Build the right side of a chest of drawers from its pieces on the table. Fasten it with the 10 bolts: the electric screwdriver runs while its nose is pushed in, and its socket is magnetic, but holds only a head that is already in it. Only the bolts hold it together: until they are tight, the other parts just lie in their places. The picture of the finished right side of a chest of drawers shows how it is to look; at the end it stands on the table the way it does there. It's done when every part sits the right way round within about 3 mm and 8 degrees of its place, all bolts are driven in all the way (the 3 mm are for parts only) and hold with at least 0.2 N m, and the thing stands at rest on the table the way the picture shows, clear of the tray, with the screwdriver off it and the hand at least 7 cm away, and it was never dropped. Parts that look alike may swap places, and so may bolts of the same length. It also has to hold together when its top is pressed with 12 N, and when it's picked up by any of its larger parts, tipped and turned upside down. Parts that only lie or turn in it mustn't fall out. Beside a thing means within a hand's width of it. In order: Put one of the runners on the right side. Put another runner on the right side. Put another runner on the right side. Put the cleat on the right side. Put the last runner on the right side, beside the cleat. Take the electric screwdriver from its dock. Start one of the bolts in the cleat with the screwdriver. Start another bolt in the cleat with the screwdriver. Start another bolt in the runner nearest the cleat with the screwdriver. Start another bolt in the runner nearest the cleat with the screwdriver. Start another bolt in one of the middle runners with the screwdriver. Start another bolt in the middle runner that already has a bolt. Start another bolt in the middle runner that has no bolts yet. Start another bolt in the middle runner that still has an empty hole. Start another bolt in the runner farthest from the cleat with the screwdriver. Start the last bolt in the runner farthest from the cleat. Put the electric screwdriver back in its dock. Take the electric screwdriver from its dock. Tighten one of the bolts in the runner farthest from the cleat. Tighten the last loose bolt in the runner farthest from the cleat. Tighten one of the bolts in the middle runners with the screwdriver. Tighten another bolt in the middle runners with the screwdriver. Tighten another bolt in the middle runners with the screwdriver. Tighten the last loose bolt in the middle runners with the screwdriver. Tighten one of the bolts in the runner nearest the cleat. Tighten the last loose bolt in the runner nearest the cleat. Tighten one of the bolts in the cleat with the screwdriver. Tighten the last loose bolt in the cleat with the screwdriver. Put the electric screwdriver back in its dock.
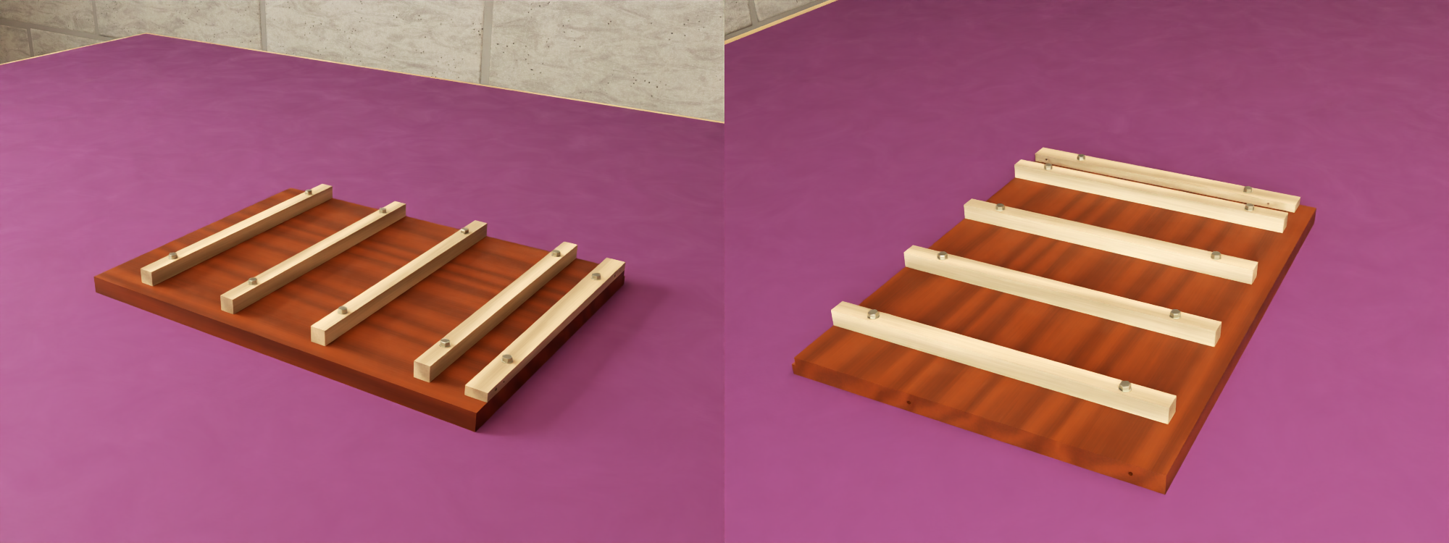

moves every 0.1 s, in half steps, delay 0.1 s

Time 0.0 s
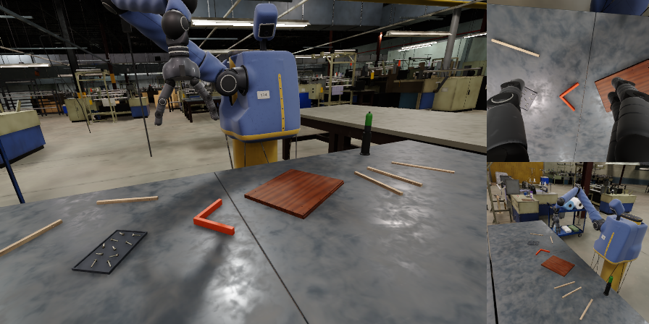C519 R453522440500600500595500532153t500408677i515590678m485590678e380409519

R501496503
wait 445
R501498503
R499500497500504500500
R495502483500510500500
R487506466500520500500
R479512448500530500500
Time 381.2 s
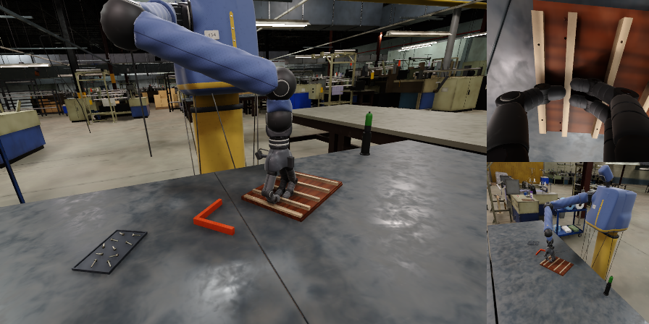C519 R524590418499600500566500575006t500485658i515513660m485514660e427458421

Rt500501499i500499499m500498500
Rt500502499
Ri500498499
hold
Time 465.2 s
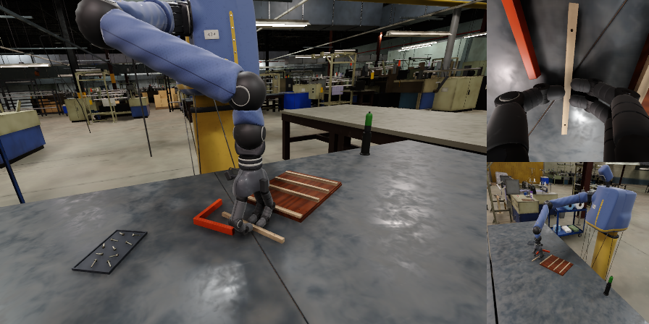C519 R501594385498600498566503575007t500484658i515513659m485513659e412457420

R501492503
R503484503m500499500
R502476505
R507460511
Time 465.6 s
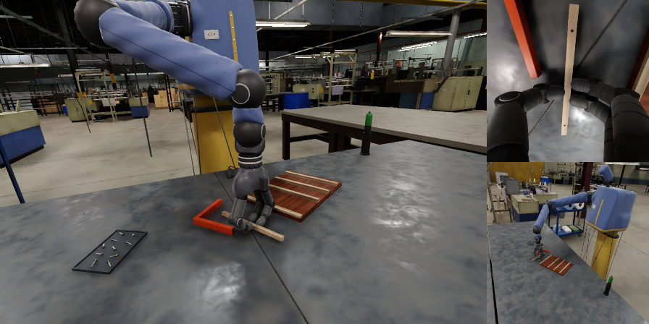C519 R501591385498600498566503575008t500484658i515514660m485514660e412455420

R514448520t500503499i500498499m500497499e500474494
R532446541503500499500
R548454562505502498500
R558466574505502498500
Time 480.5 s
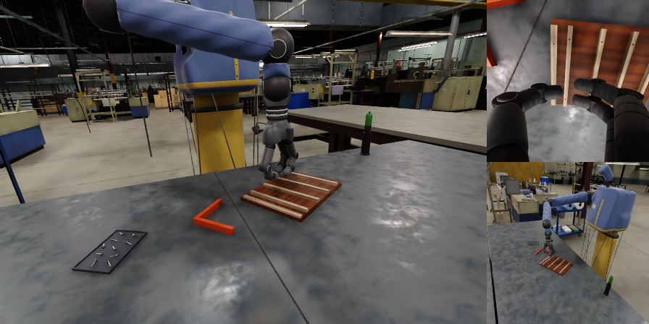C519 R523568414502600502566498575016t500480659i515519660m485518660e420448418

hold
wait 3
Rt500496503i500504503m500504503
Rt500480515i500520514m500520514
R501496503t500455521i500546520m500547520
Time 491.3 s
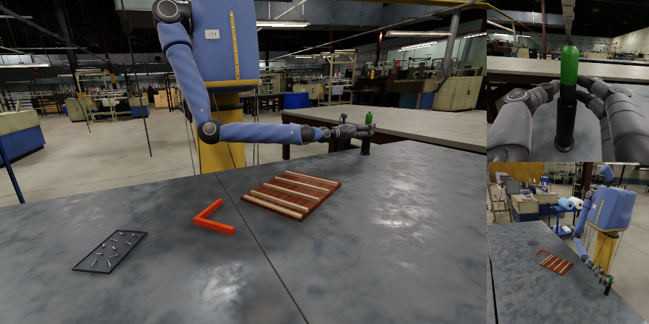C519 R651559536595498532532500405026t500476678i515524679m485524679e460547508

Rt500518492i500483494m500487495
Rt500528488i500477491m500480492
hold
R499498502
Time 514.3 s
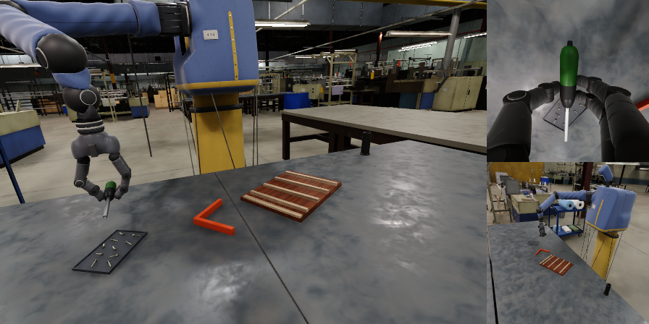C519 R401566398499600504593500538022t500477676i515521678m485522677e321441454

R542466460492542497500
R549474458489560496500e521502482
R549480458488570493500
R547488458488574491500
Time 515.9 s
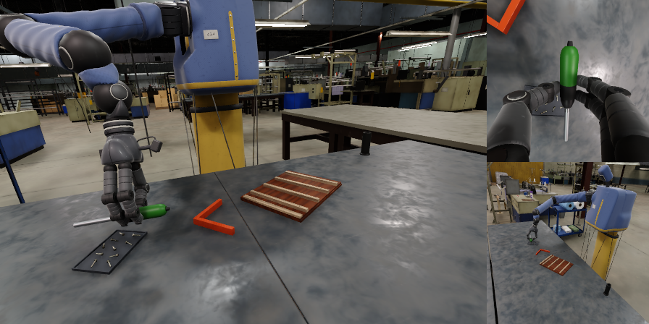C519 R436566361512595471496471404022t500477676i515521678m485522677e337455445

R534532465495546479500
R527540473496528488500e525534494
R514542486498514495500
R506536496
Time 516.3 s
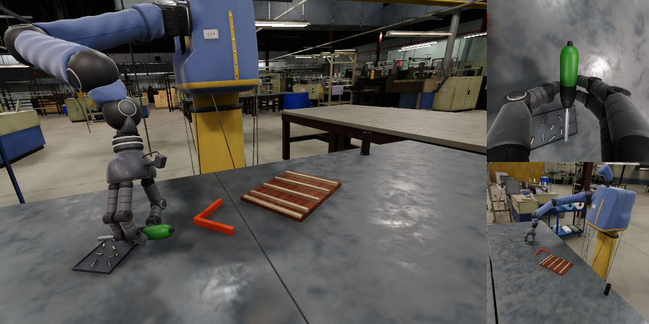C519 R443575354514593465465472411022t500477676i515521678m485522677e344464443

R495528502498500499500
R496516505
R498506506
hold
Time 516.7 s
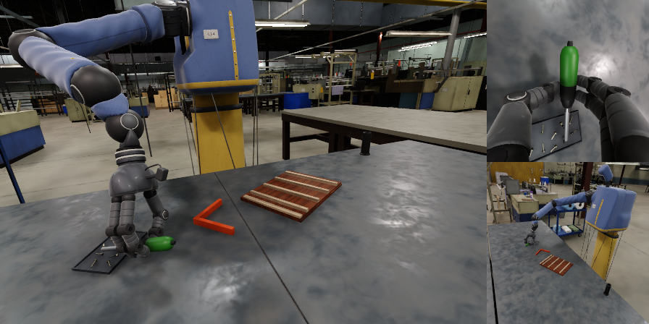C519 R442580354514593465464472411022t500477676i515521678m485522677e344466444

R501496503
hold
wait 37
R499500504
R499506504
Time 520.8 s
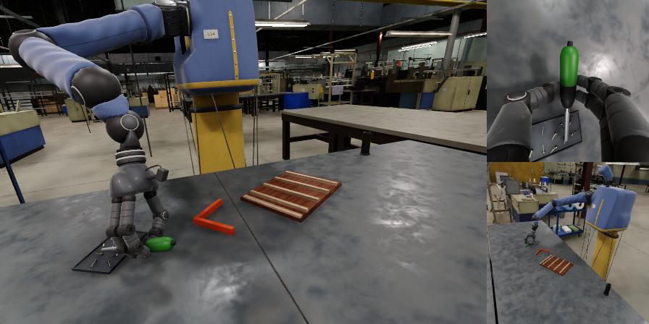C519 R442580354514593465464472411022t500477676i515521678m485522677e344466444

R498510506
R501510504
R501508504
R501504503
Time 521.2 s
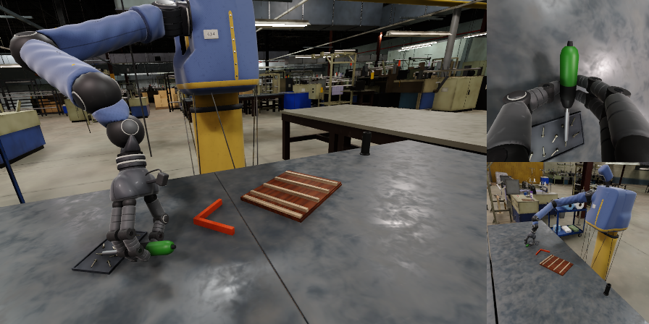C519 R442583354514593465464472411022t500477676i515521678m485522677e344467444

hold
hold
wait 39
R499496504
R494496504
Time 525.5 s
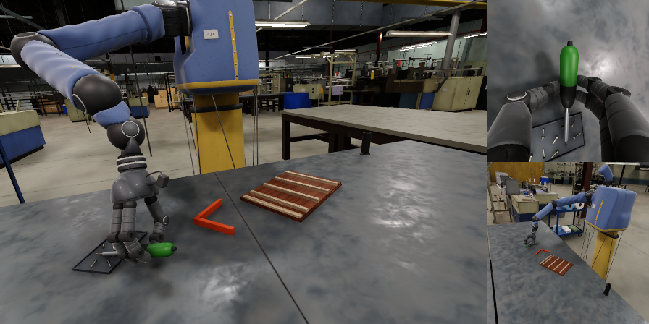C519 R441584354514593465464472411022t500477676i515521678m485522677e344468445

R490494503
R490494503
R492496504
R491496507
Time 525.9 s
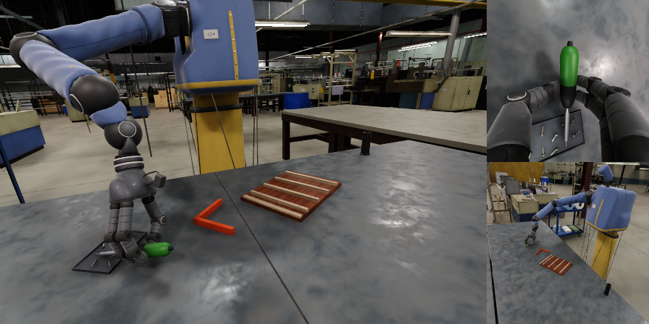C519 R439584355514593465465472411022t500477676i515521678m485522677e343468445

R491494507
R491494507
hold
hold
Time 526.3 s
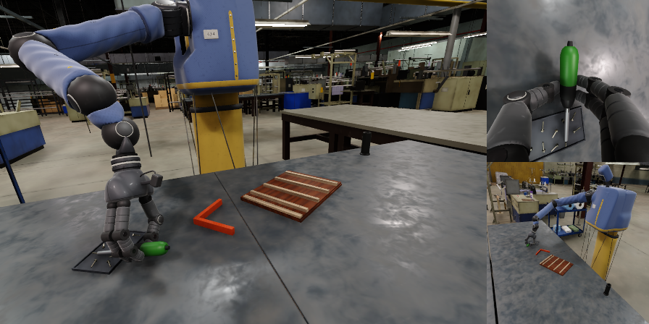C519 R437583356514593465464472411022t500477676i515521678m485522677e341467446

hold
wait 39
R499496504e501496498
R497496503
R497494503
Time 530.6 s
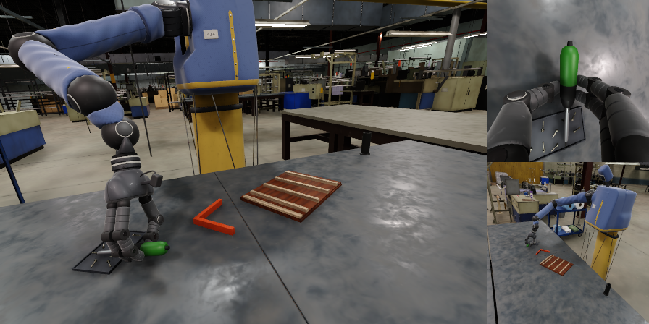C519 R437584356514593465464472411022t500477676i515521678m485522677e341466446

hold
hold
hold
hold
hold
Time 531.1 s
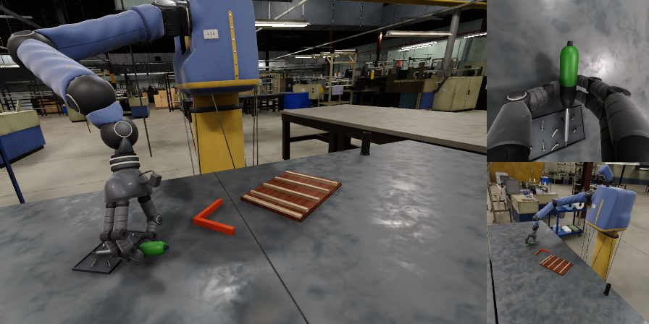C519 R437583356514593465464472411022t500477676i515521678m485522677e341466446

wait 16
R501496503
hold
hold
hold
hold
hold
hold
hold
hold
hold
hold
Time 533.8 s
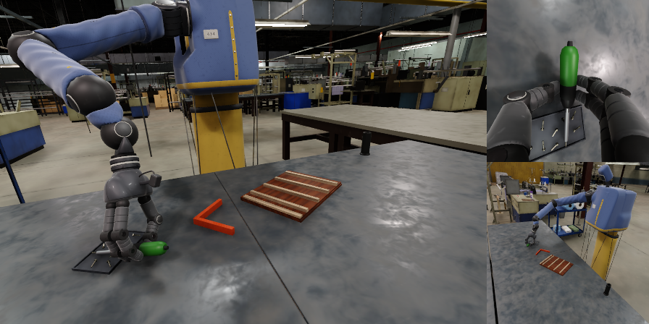C519 R437584356514593465464472411022t500477676i515521678m485522677e341467446

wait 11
R499494504
Rm500482493
hold
hold
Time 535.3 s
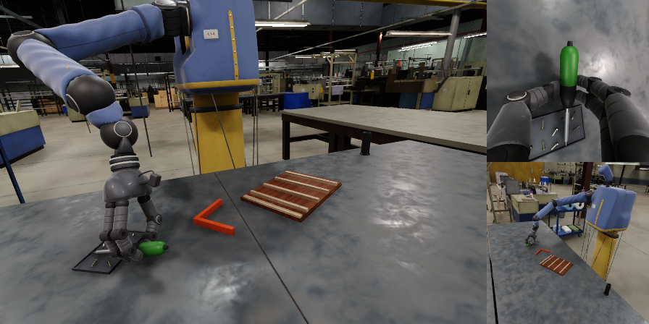C519 R437583356514593465464472411022t500478676i515521678m485522677e340466446

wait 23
Ri500480492
hold
hold
hold
Rt500526488
hold
hold
hold
hold
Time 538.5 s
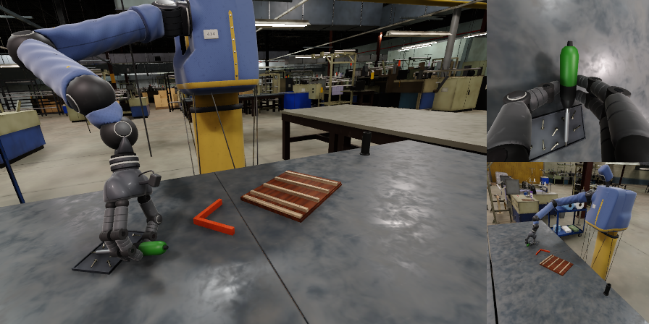C519 R437583356514593465464472411022t500478676i515521678m485522677e340466447

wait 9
R499494504
hold
R499496504
hold
hold
hold
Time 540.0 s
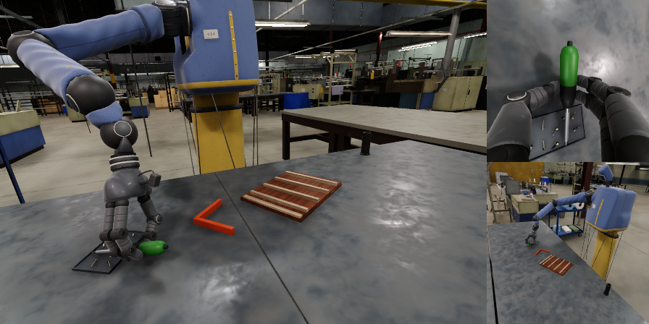C519 R437583356514593465464472411022t500478676i515521678m485522677e340466447

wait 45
R499492502
R501486503
R504480501
R506478502
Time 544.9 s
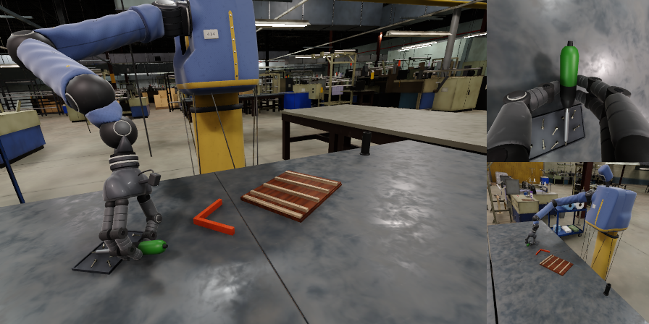C519 R437582356514593465464472411022t500478676i515521678m485522677e340466447

R506476500
R506476500
R506480500
R506486500
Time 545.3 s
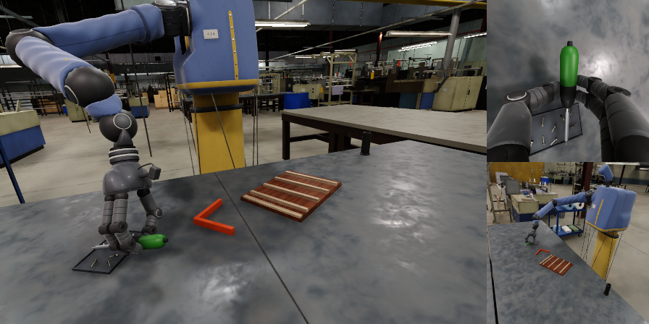C519 R437579356514592465464471411022t500478676i515521678m485522677e340465446

R504490501
hold
R501494503
hold
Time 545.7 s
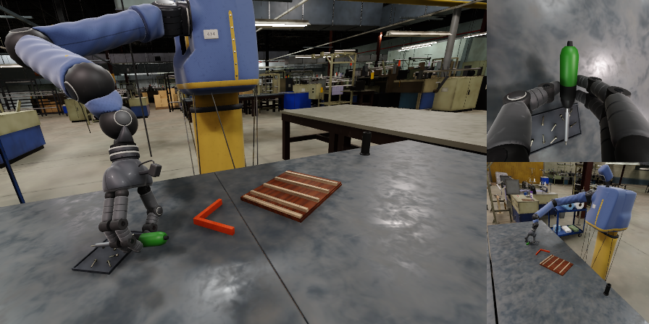C519 R438577355514593465464472411022t500478676i515521678m485522677e340464446

hold
hold
hold
hold
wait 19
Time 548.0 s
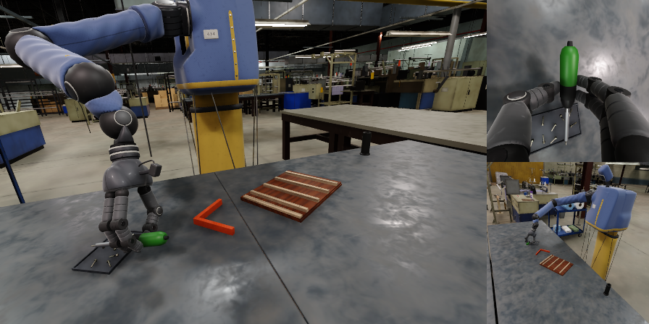C519 R438577355514593465464472411022t500478676i515521678m485522677e340464446

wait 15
R504488501
R506480502
R516462504
R524444509499500497500e501480492
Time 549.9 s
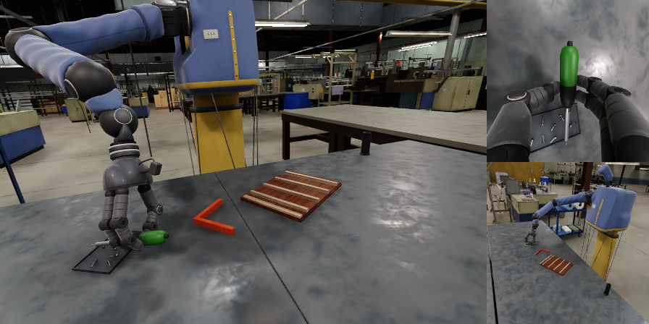C519 R439575355514593465464472411022t500478676i515521678m485522677e340464445

R536428519499498491500
R541424534497496484500
R546428542496494475500
R546438549496494469500
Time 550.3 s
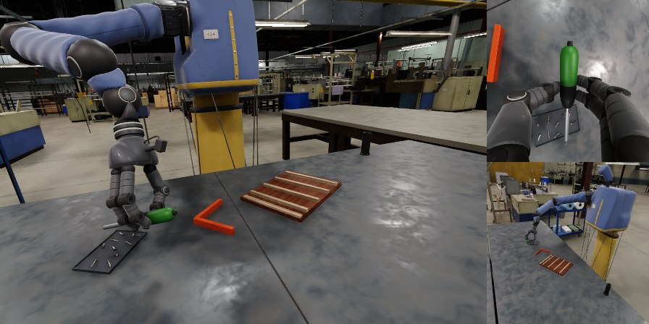C519 R447562360522590463464473411022t500478676i515521678m485522677e335459448

R544444550496492464500
R542450554494492464500e442496549
R542454554494492464500
R545458552495492462500
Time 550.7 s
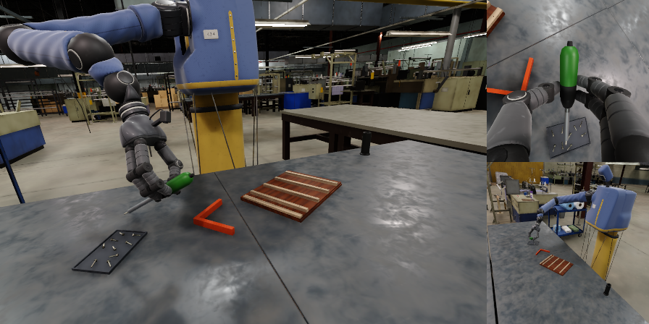C519 R456551370544581462462479410022t500478676i515521678m485522677e324459457

R545464552497490463500
R544466554496490464500
R546470555497490463500
R544472554495490462500
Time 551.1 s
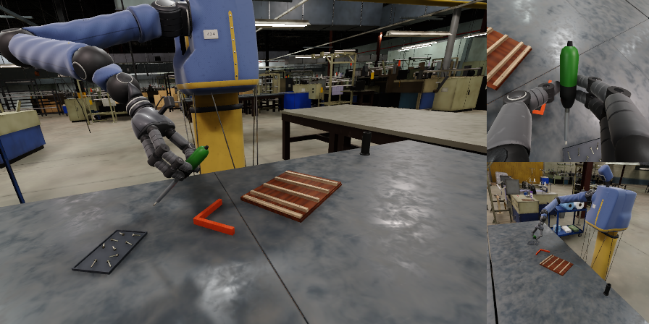C519 R466543381565567463463486408022t500478676i515521678m485522677e316461465

R546476555497490463500e480520531
R548478556497490463500
R548482556497490463500
R547488558497490463500
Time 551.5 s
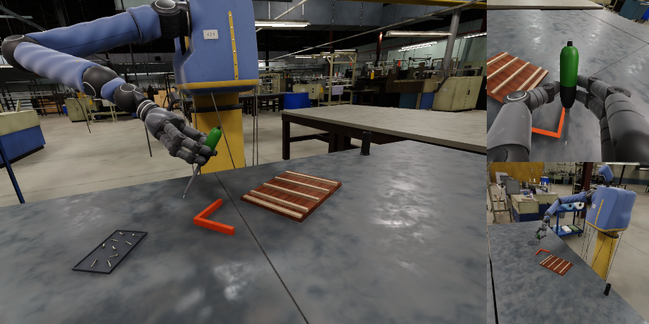C519 R476538392582547467467493406022t500478676i515521678m485522677e313466471

R549492558496490464500
R550496556496490464500e514550514
R552500555497490463500
R552506555496490464500
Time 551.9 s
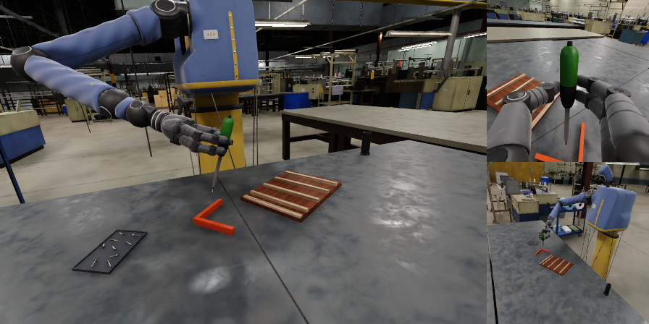C519 R485536402592527472472498404022t500478676i515521678m485522677e315473473

R554512558496490469500
R556516563498492471500e536566507
R550526554499494480500
R541534545500496489500
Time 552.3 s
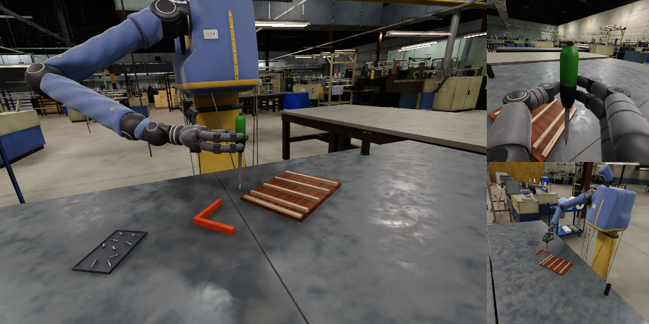C519 R496538413597505478478502402022t500478676i515521678m485522677e321487475

R524538528
R512536515501500498500
R504528506
R503518503
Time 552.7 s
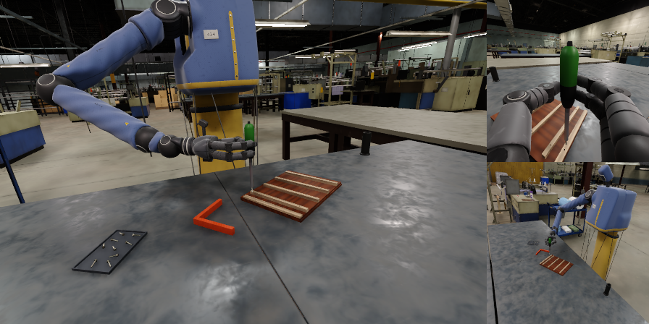C519 R502547420598500480480503402022t500478676i515521678m485522677e327496476

R501508503
R501500503
hold
hold
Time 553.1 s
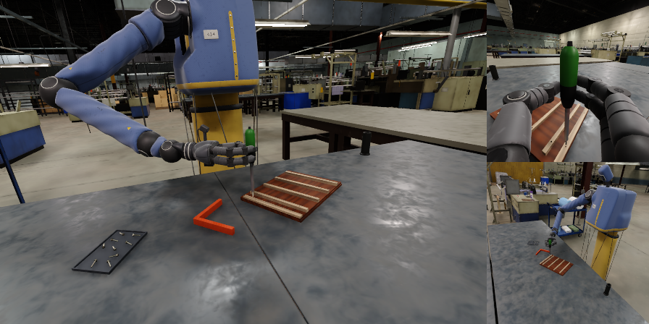C519 R502549420598500480480503402022t500478676i515521678m485522677e327497477

hold
hold
hold
hold
hold
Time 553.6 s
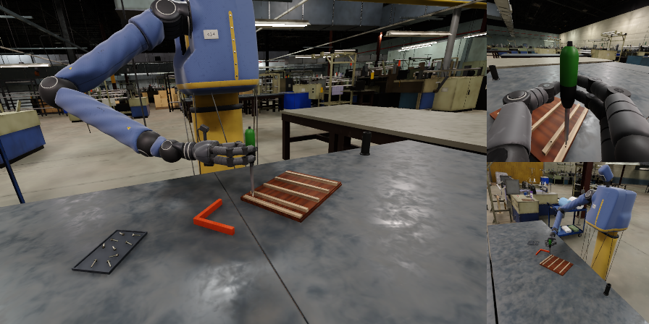C519 R502549420598500480480503402022t500478676i515521678m485522677e327497477

hold
hold
hold
hold
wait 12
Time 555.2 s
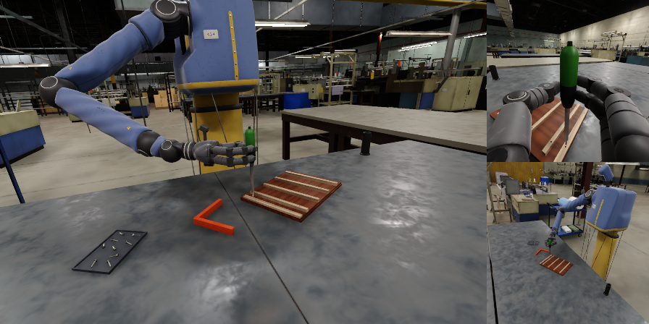C519 R502549420598500480480503402022t500478676i515521678m485522677e327497477

hold
hold
hold
hold
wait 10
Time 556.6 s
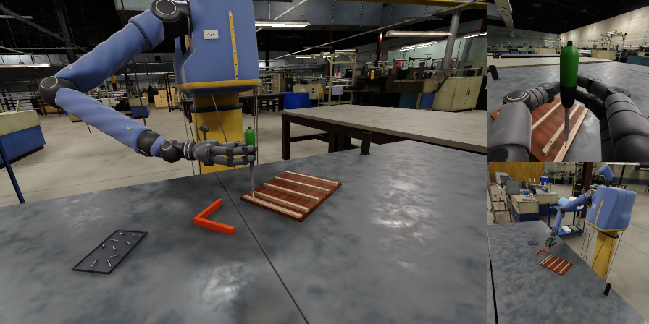C519 R502549420598500480480503402022t500478676i515521678m485522677e327497477

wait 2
R501500504t500525489
R501504504
R501506504
R501504503
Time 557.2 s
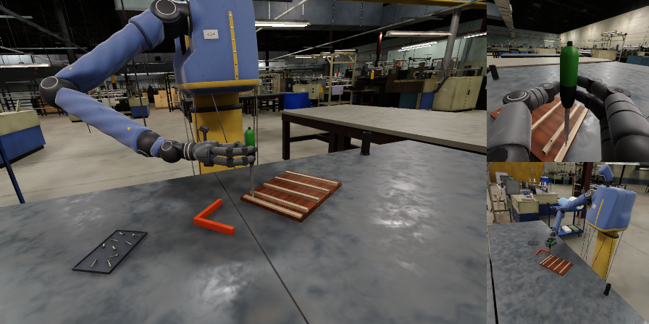C519 R502550420598500480480503402022t500478676i515521678m485522677e327497477

R501502503
hold
hold
hold
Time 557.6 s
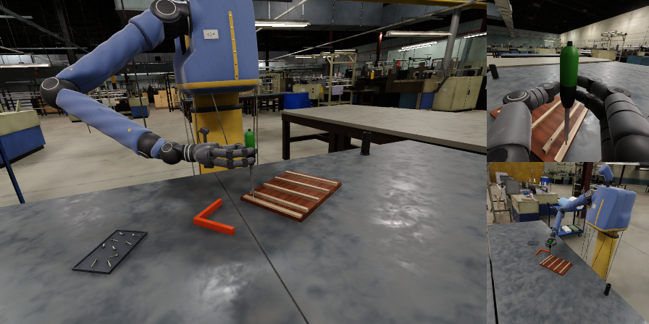C519 R502551420598500480480503402022t500478676i515521678m485522677e328497477

hold
hold
hold
hold
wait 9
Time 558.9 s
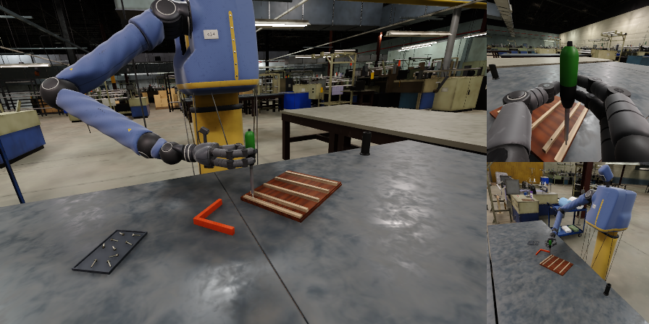C519 R502551420598500480480503402022t500478676i515521678m485522677e328497477

hold
hold
hold
hold
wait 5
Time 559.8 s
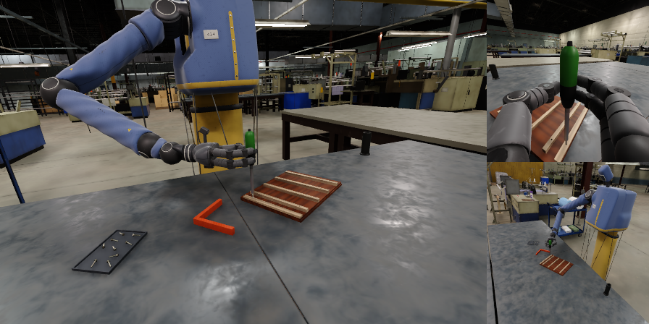C519 R502551420598500480480503402022t500478676i515521678m485522677e328497477

hold
hold
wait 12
R503498503
R504502501
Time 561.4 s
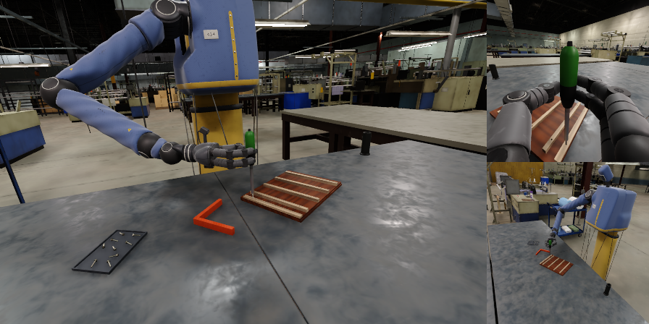C519 R502551420598500480480503402022t500478676i515521678m485522677e328497477

Rm500481493
R501500503
hold
hold
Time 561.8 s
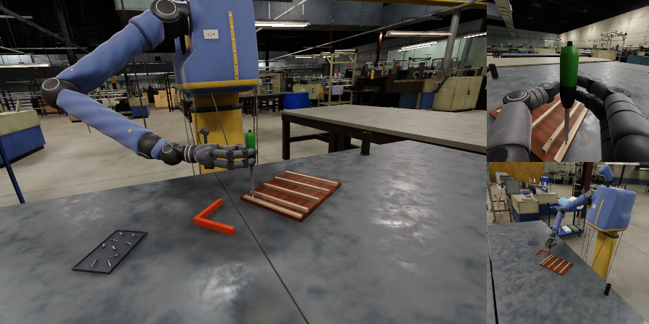C519 R502552420598500480480503402022t500478676i515521678m485522677e328498477

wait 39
R501498503
R499504502
R499508502
R501508503
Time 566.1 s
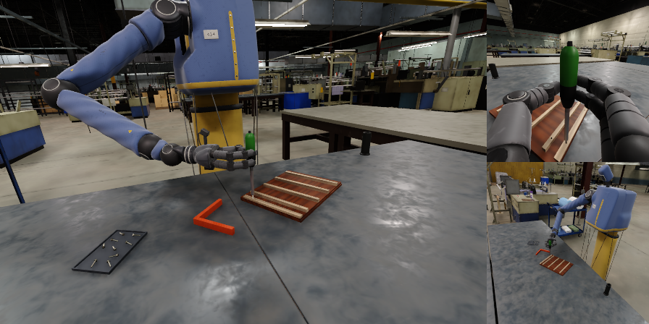C519 R502553420598500480480503402022t500478676i515521678m485522677e328498477

R503504503
R503502503
R501500503
hold
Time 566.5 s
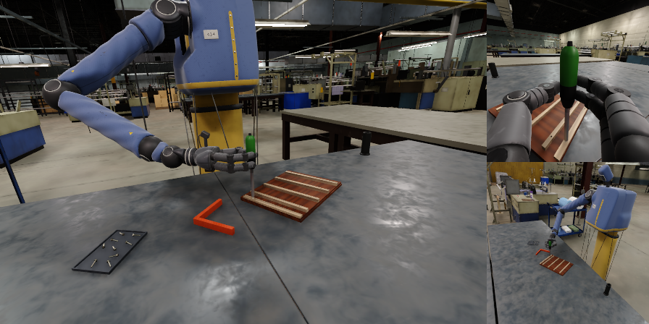C519 R502554420598500480480503402022t500478676i515521678m485522677e329499477

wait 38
R501502503
R501506504
R501506504
R501506504
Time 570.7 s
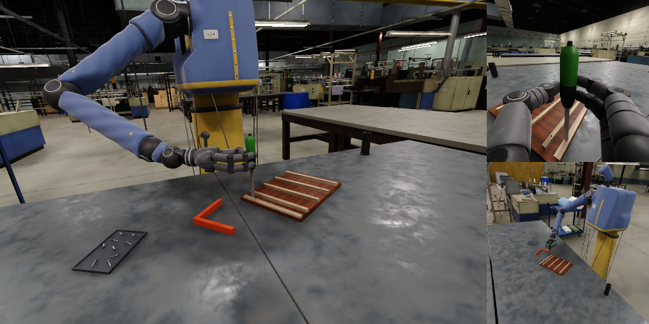C519 R502555420598500480480503402022t500478676i515521678m485522677e329500478

hold
R499504502
hold
R499504502
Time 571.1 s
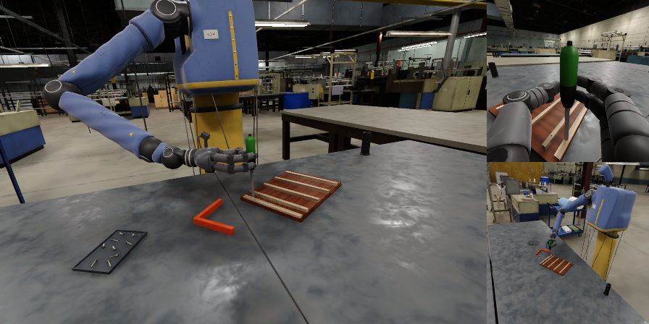C519 R502555420598500480480503402022t500478676i515521678m485522677e329500478

hold
hold
hold
hold
